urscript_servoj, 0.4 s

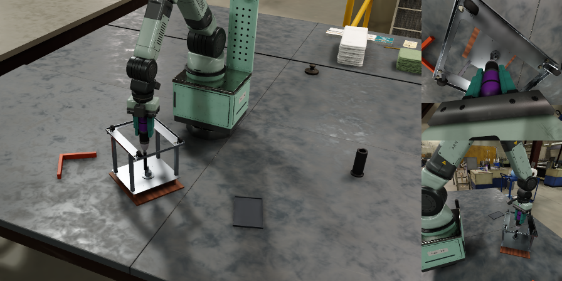R joints 5 32 1 114 -1 34 -15, 437 -58 201, 0 0 -100, -21 98 0, 33. Camera 1627 648 1026, -79 -31 -53, -39 92 4
servoj([0.0788, 0.5537, 0.0185, 1.9909, -0.0171, 0.5943, -0.2573])
rq_move(165)

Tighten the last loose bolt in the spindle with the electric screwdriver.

servoj([0.0772, 0.5592, 0.0192, 1.9909, -0.0163, 0.5890, -0.2553])
rq_move(255)
